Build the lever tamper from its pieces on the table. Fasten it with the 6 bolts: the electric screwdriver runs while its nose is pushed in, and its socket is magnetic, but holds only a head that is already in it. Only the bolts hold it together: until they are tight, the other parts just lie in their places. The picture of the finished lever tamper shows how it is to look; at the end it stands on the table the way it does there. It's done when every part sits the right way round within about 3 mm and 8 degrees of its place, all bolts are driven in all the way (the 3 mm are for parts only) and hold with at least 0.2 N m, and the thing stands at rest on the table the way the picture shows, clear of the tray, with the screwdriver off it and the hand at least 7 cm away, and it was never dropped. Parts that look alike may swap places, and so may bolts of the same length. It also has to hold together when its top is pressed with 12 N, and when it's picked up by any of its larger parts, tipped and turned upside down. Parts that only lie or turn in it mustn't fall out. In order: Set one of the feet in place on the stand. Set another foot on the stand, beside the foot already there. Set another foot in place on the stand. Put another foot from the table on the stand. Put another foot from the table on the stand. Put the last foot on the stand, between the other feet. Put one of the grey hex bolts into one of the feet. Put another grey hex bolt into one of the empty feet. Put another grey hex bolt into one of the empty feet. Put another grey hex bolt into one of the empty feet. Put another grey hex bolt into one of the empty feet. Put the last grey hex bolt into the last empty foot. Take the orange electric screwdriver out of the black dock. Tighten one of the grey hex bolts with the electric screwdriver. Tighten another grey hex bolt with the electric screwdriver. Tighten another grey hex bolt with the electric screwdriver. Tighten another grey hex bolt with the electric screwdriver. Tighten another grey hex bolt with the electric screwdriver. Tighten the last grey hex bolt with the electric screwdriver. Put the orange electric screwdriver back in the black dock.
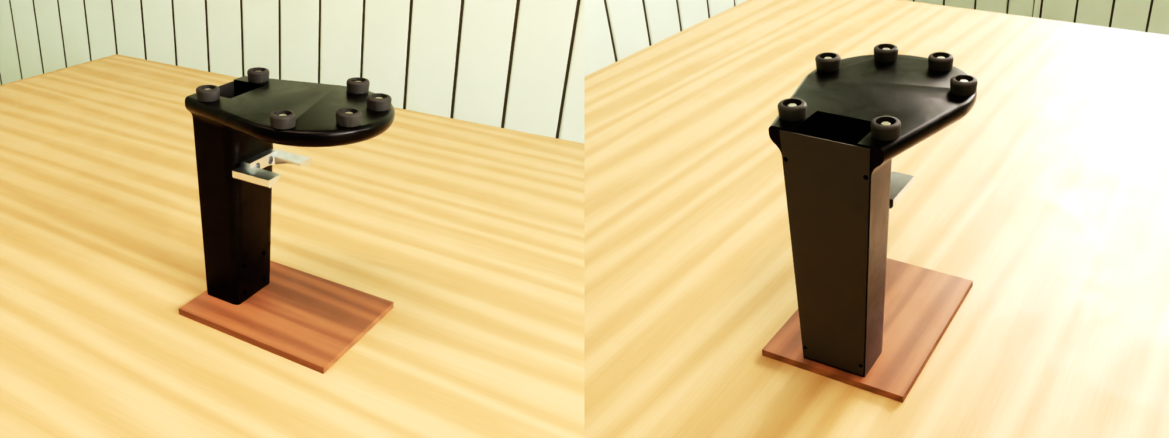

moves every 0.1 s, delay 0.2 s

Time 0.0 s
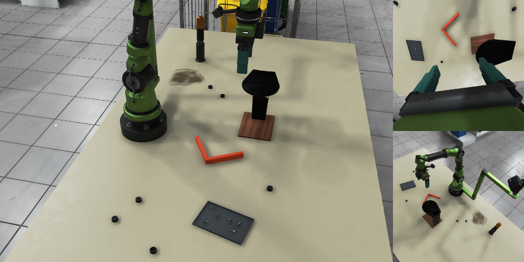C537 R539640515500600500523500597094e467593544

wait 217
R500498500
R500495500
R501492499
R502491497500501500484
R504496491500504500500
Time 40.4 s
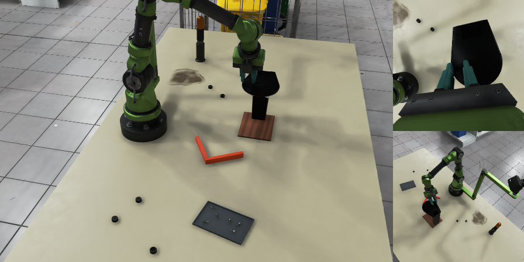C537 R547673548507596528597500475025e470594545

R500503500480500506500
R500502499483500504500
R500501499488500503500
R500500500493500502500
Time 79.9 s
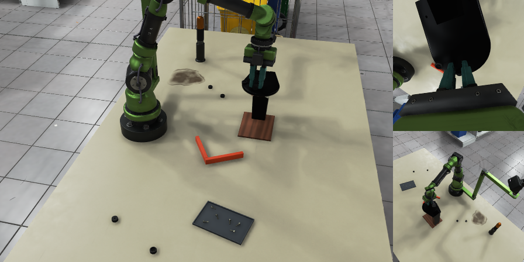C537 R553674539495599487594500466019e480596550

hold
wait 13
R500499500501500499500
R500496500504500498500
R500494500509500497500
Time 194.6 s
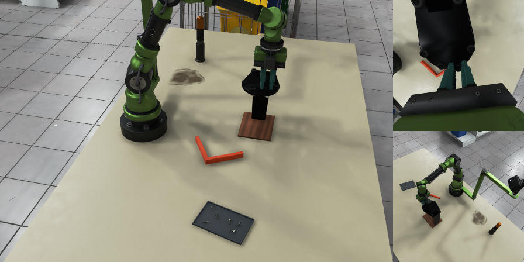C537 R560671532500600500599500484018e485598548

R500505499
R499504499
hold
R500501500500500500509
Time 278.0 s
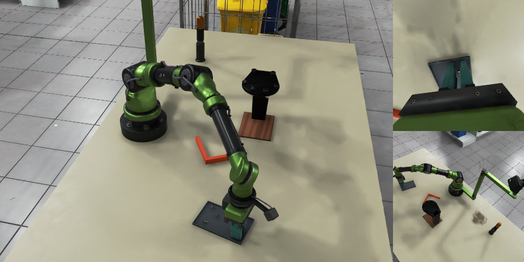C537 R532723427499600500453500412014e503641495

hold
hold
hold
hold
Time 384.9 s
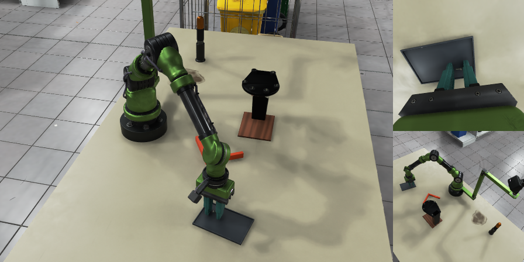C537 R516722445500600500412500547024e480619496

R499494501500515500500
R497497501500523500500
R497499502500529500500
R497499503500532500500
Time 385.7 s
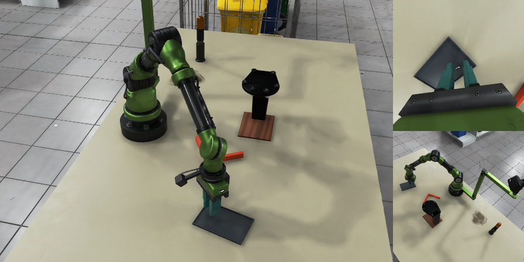C537 R514719446500600500465500594024e483616501

R499499504500533500500
R499499504500533500497
R499499503500530500500
R499499503500526500500
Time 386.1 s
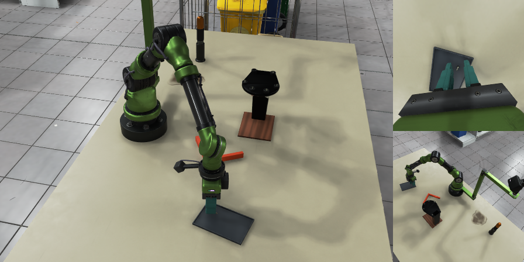C537 R513719448500600500515500599027e486615504

R500499502500519500497
R501500501500511500500
R501500500500505500500
R500500500
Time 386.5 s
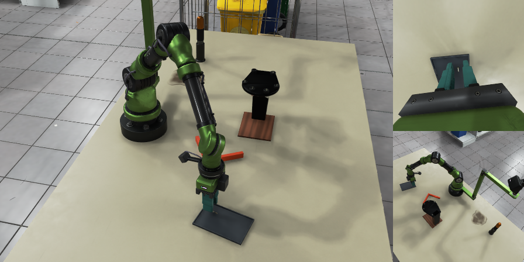C537 R513719449500600500543500590023e488614506

hold
hold
R500500500500500500503
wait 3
R500500500500500500497
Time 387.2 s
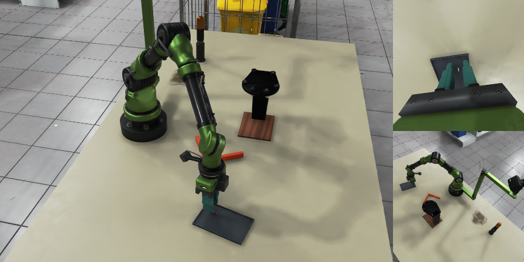C537 R513719449500600500545500590024e488614506

hold
hold
hold
hold
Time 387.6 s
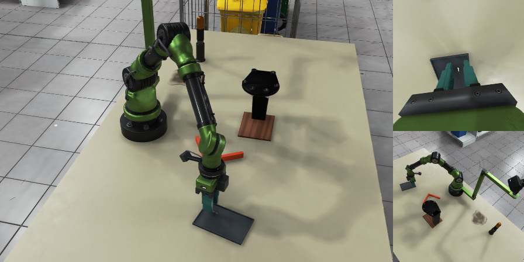C537 R513719449500600500545500590023e488614506

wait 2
R500500500500500500503
hold
R500500500500500500497
R500501500
R500502499500501500500
R499503499500501500497
R499504498500502500500
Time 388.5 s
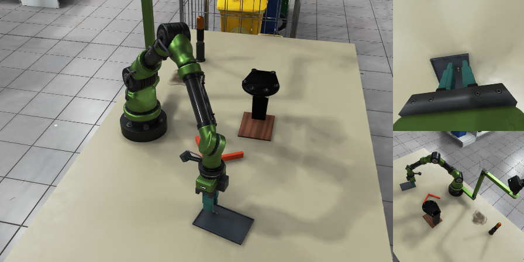C537 R513719449500600500545500589020e488615505

R500506499500502500497
R500507499
R500507500500501500500
R500505500
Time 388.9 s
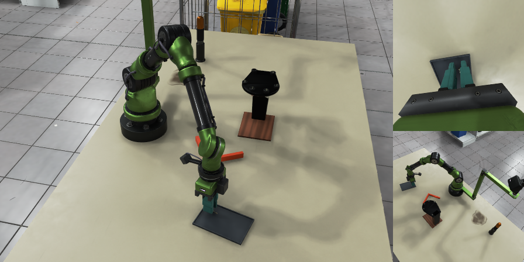C537 R513721448500600500547500588014e489616504

R500503500
R500502500
R500501500500500500503
hold
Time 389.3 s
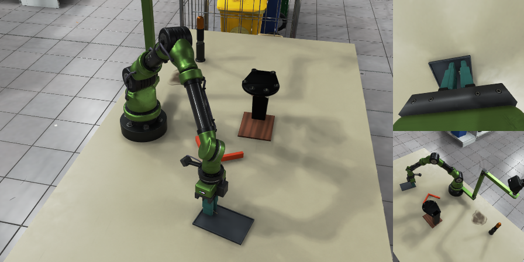C537 R513723448500600500548500588014e489617504

hold
hold
hold
R500500500500500500497
hold
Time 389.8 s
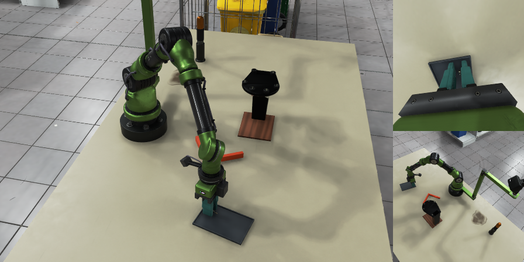C537 R513723448500600500548500588017e489617504

hold
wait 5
R500500500500500500503
hold
hold
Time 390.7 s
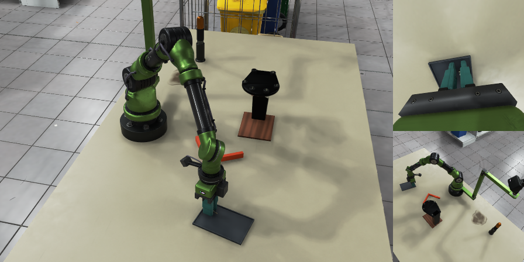C537 R513723448500600500548500588014e489617504

R500500500500500500493
hold
hold
hold
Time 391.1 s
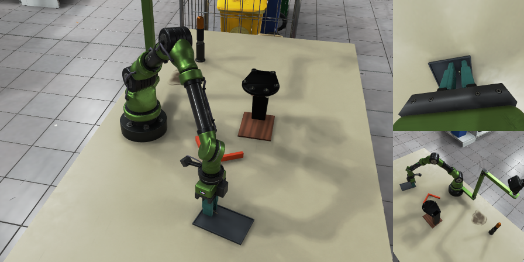C537 R513723448500600500548500588016e489617504

R500500500500500500496
hold
R500500500500500500497
hold
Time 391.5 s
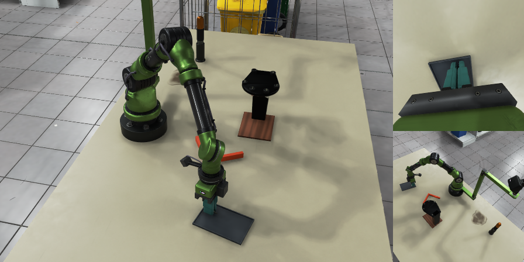C537 R513723448500600500548500588006e489617504

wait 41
R500499500
R500497500
R500491502501499501500
R500485504501497501500
R502479510502492503500
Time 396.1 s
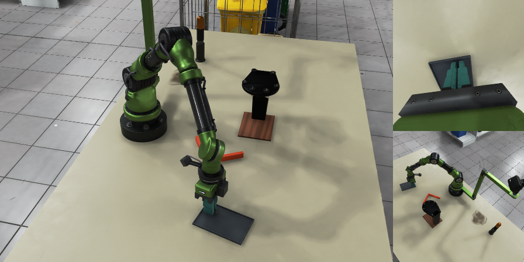C537 R513722448500600500547500588006e489616504

R503476518503486506500
R507473524503481509500
R509470528503479511500
R511468530503477512500
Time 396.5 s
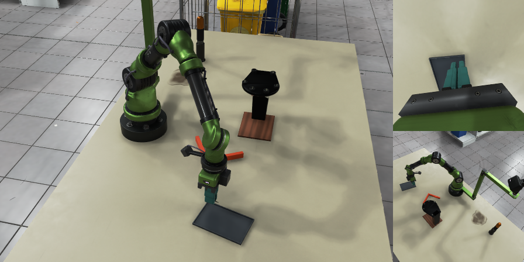C537 R514713454493600503533500594006e489611511

R511469531502476513500
R513470533501476513500
R514471534500477513500
R514471534498477513500
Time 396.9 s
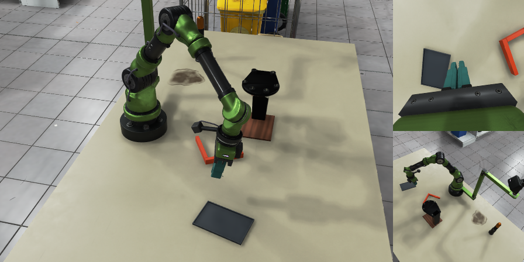C537 R518699467474597499498500600006e490606522

R515472533497476514500
R515473534496477513500
R515473534495477513500
R515473535494477512500
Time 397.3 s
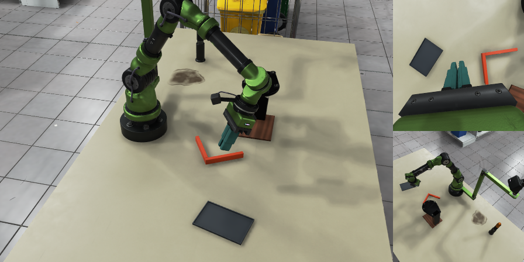C537 R525686482459589483463500593006e490602533

R515474537493477512500
R516475538491478511500
R518475538490478510500
R518478539490478509500
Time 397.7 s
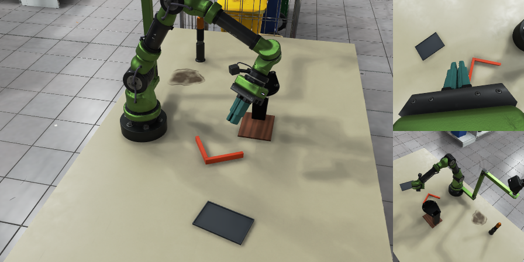C537 R531674498454578459433500575006e488600543

R519481542489478509500
R519483543488478508500
R518484544487479507500
R519487544487480505500
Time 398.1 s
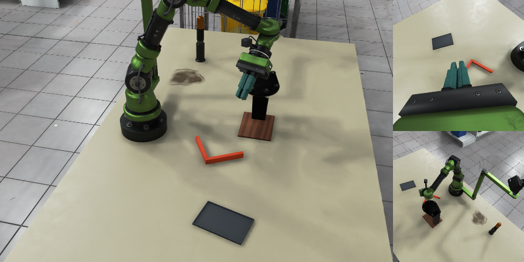C537 R539665516463563432412500548006e488600553

R521490546487480504500
R521493547486480504500
R518496547486481503500
R515501545487482501500
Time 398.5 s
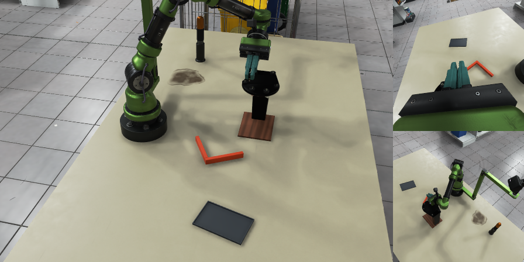C537 R547659536483546413402500519006e490602563

R514506543487483500500
R511510538488486500500e509514523
R507511533490489499500
R503511523494493499500
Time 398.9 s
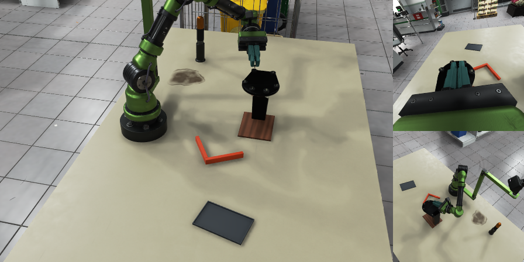C537 R554660556508526404400500492006e493607575

R500511513497496499500
R499508505498498500500
R499504502
R499502500
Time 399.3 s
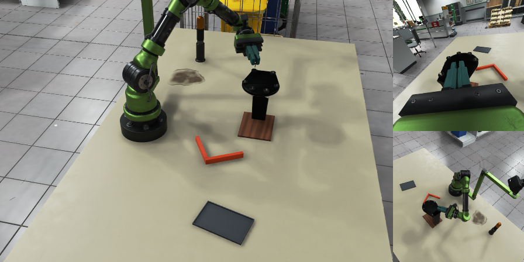C537 R554665564517518403402500483006e495611580

hold
hold
hold
hold
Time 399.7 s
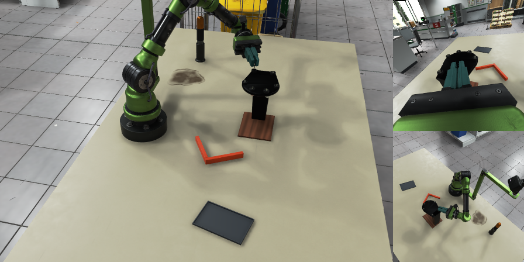C537 R554666564517518403402500482006e495611580

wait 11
R500501500
R501503499
R501504499499500500500
R500504500
R500504501
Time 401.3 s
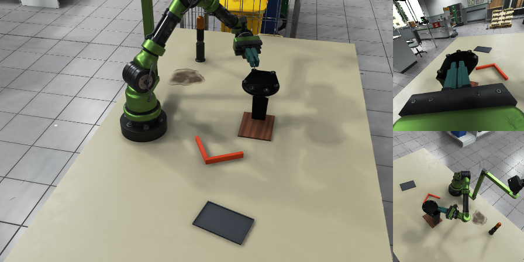C537 R554667564517517403402499482006e496612580

R500503500
hold
R500502499
R500502499499500500500
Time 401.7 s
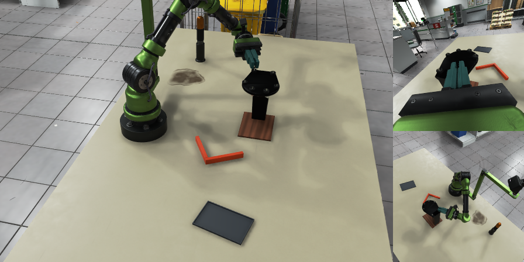C537 R554668564517517403402500482006e496612580

R500502499497500499500
R500501499498498499500
R501501499501496500500
R501502499504497501500
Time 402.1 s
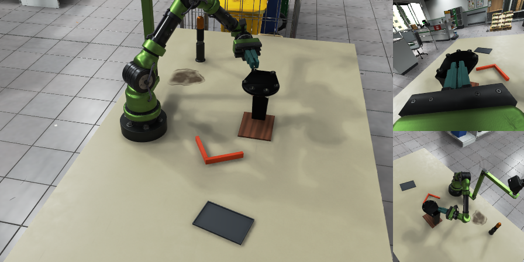C537 R554668564519514403402500481006e496612581

R500502500505500501500
R500501500504503501500
R499500500502505501500
R499500500499505500500
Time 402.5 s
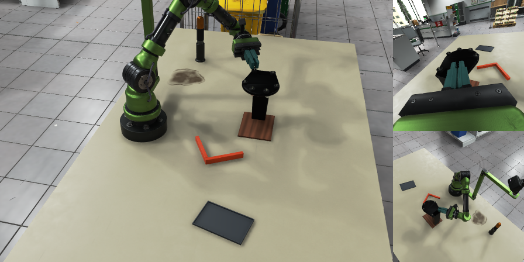C537 R554668564519519404402500481006e495611579

R499500500497503499500
R500500500497500499500
R500501500499497500500
R501501499
